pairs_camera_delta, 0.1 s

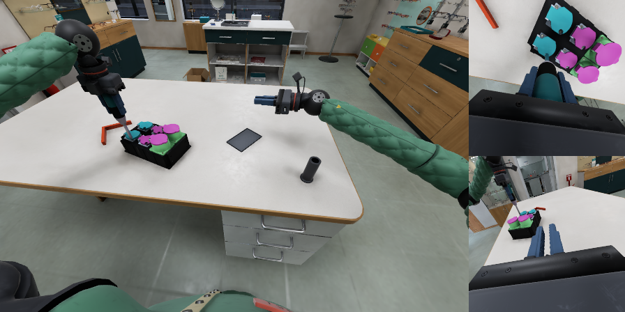R 90 -216 662, -95 -14 27, 29 -68 67, 11. L -414 -161 604, -2 70 72, 99 10 -7, 36. Base. Camera 532, 0 -70 -72

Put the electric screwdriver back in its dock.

R: position x=+0 y=+0 z=+1 | L: position x=-1 y=+3 z=+4 rotation rx=+0.2 ry=+0.4 rz=-0.6 grip=-6 | base forward=+0 left=+0 turn_left=+0.0
